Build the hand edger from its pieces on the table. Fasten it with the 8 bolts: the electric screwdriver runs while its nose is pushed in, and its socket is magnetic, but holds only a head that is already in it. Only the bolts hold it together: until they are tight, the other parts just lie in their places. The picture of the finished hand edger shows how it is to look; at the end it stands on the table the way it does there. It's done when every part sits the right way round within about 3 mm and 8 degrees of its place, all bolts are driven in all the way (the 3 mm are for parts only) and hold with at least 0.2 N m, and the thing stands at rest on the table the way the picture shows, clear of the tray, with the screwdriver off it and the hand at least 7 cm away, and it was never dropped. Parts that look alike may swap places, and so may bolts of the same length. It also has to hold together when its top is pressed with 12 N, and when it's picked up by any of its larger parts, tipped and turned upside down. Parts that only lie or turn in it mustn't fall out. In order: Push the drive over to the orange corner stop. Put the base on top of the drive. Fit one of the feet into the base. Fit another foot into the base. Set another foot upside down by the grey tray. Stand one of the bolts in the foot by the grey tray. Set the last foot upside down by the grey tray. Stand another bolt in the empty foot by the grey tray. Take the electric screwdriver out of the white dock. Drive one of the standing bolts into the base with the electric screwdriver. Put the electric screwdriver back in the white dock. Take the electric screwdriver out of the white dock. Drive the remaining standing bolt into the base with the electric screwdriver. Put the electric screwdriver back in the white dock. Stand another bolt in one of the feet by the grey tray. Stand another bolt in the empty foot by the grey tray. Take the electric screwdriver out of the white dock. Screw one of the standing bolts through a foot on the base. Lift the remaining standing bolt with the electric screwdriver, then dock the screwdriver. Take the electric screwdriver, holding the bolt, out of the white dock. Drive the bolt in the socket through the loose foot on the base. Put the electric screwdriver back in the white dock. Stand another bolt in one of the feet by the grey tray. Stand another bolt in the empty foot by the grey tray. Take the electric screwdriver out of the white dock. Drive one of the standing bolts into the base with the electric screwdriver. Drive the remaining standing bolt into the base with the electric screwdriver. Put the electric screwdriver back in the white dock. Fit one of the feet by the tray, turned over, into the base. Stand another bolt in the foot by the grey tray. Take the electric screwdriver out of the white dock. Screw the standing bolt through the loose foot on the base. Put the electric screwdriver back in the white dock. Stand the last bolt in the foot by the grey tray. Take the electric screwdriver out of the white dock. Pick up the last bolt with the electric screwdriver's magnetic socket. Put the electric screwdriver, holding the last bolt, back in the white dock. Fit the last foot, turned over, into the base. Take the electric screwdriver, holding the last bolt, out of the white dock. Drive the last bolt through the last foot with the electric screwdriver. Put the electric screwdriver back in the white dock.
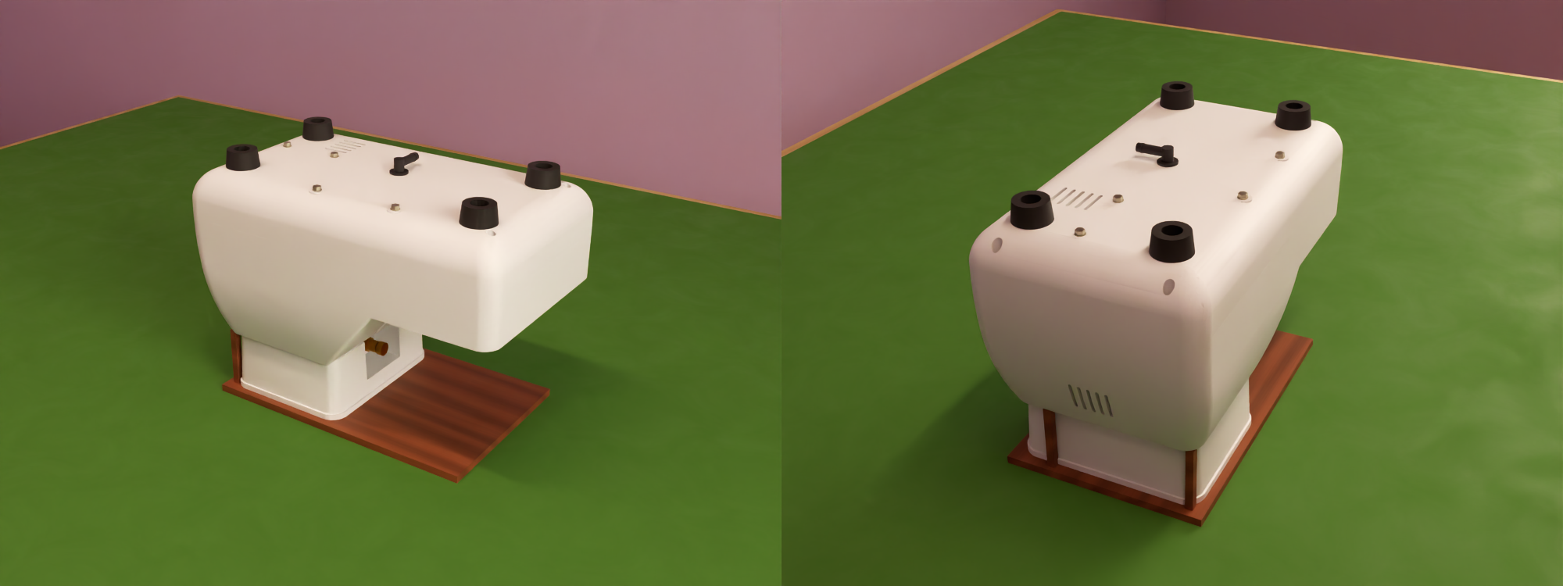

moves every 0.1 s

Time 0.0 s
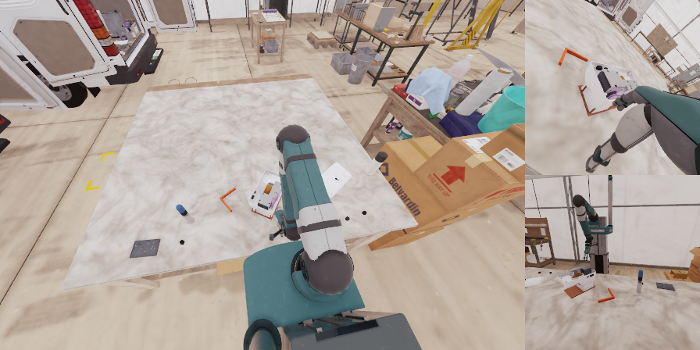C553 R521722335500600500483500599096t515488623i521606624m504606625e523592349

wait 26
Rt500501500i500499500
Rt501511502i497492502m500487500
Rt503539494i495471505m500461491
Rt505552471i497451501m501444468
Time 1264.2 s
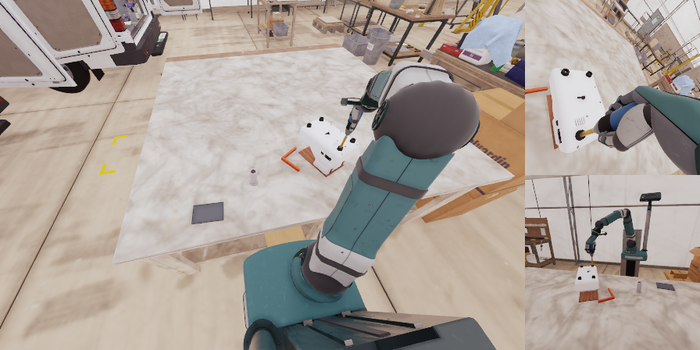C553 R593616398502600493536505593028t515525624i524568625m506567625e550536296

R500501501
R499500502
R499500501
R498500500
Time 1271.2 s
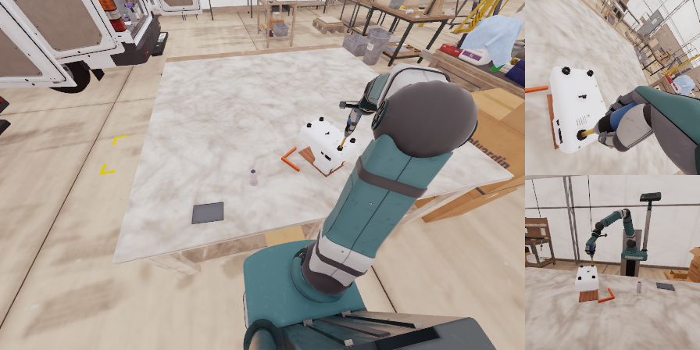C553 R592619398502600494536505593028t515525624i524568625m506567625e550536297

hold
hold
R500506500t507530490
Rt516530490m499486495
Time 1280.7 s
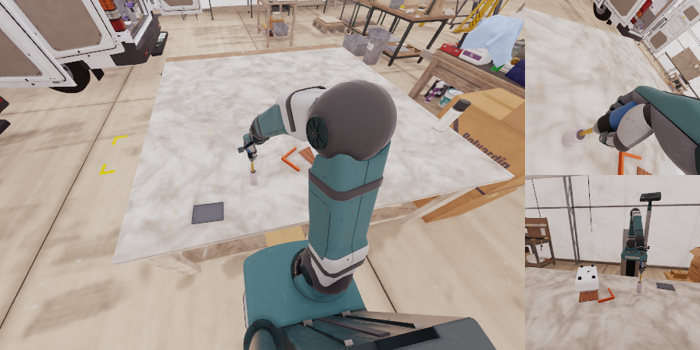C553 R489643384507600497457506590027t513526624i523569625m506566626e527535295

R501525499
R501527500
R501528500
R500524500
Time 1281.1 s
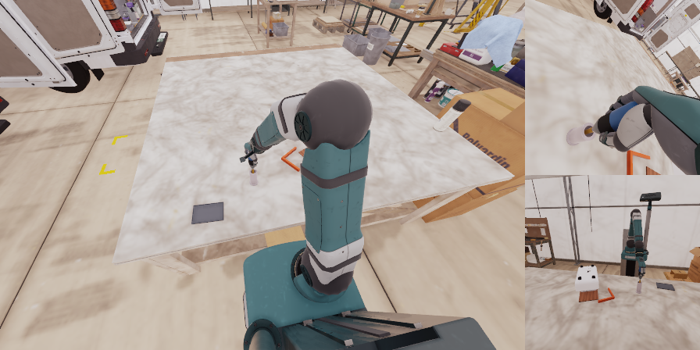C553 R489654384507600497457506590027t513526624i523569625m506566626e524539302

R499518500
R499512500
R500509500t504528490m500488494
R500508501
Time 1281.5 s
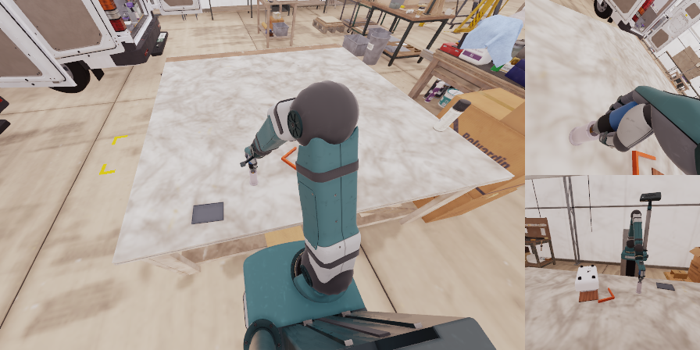C553 R489661384507600497457506590027t514526624i523569625m506566625e522541307

R500507500
R500506500m500488495
R500506499
hold
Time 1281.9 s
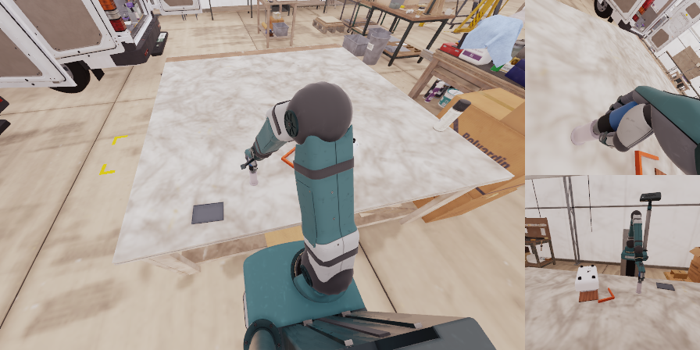C553 R489665384507600497457506590027t514526624i523569625m506566625e521542309

hold
hold
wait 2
R499501500t502518495i499490497m500492497
Rt500503500i500498500m500499500
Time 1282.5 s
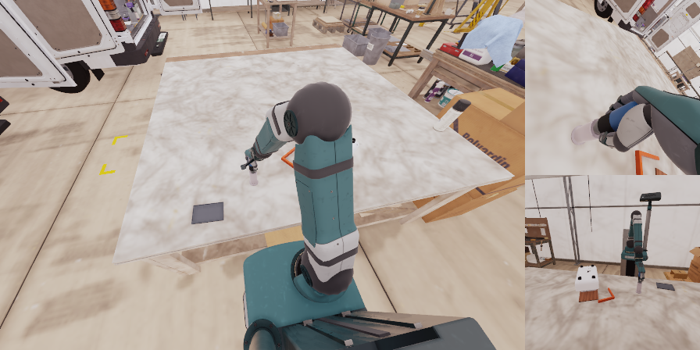C553 R489665384507600497457506590028t513525624i523569625m506566625e521543309

Rt500498500i500502500m500502500
Rt500497500i500504500m500504500
Rt501494500i500507500m500507500
Rt502495500i500505500m500507500
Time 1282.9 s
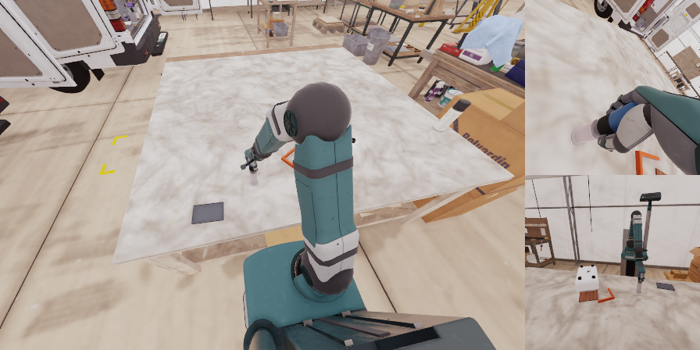C553 R489665384507600497457506590039t514520624i523575625m506572626e521543309

Rt502497500i500501500m500504500
Rt501500500
Rt500492500i500508500m500509500
Rt500486500i500514500m501515500
hold
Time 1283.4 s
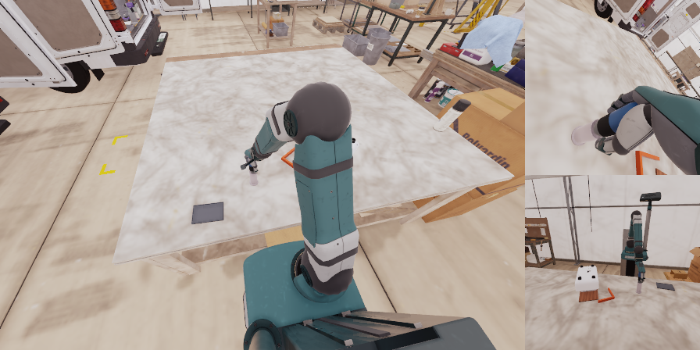C553 R488665384507600497457506590056t515512624i523582626m506583626e521543309

hold
hold
hold
R501496500
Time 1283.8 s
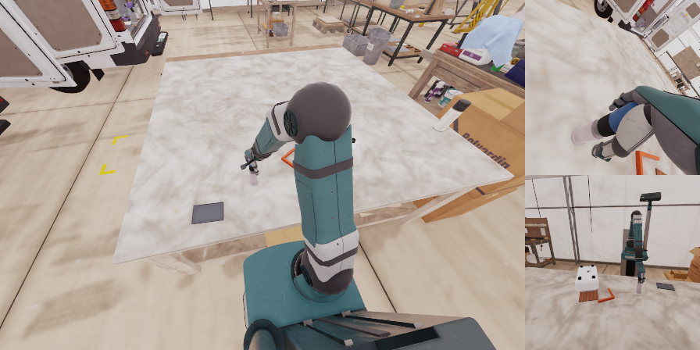C553 R488665384507600497457506590070t515504624i523589625m507589626e521543309

R502488500
R502477501
R501465503500500500500
R500458503
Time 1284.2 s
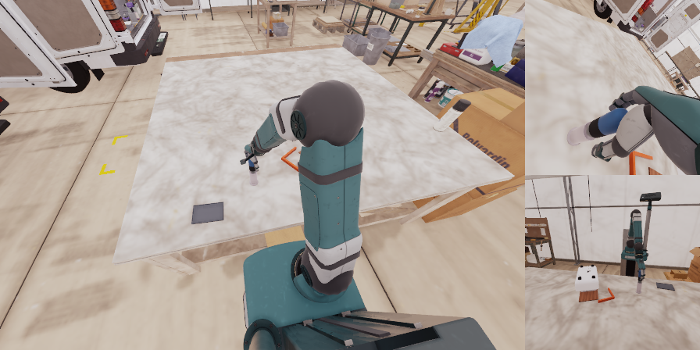C553 R489658384507600497457506590070t515504624i523589625m507589626e524539303

R500457501
R500461499
R500471499
R501482499
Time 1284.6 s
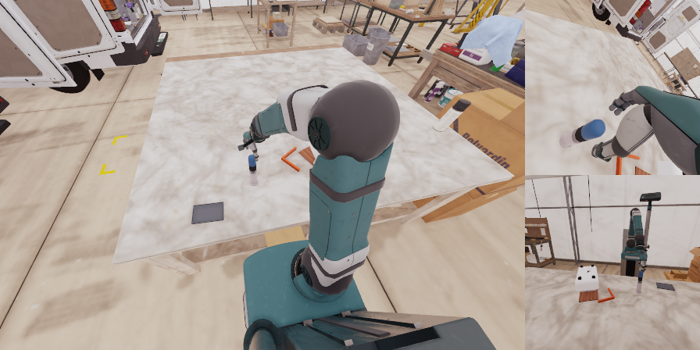C553 R489639385507600497457506590070t515504624i523589625m507590626e527535294

hold
R500498500
hold
hold
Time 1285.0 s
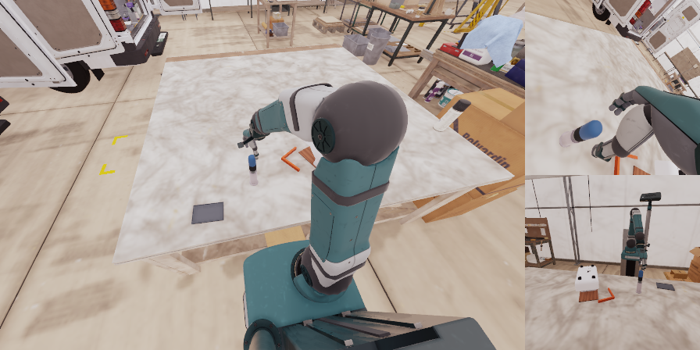C553 R489637385507600497457506590070t515504624i523589625m507590626e528535293

hold
hold
hold
hold
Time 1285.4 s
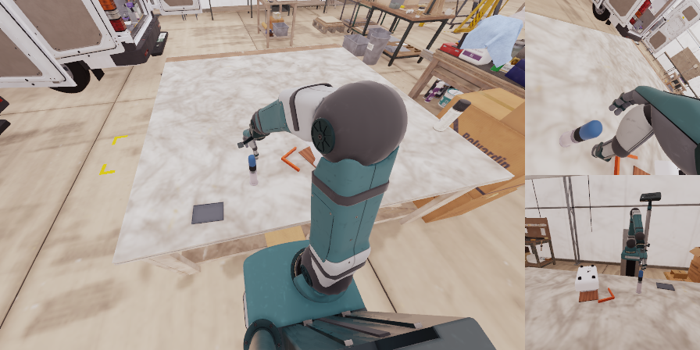C553 R489637385507600497457506590070t515504624i523589625m507590626e528535293

hold
hold
hold
hold
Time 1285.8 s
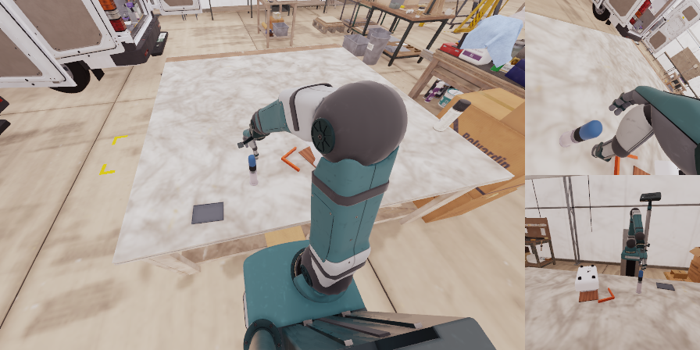C553 R489637385507600497457506590070t515504624i523589625m507590626e528535293

done
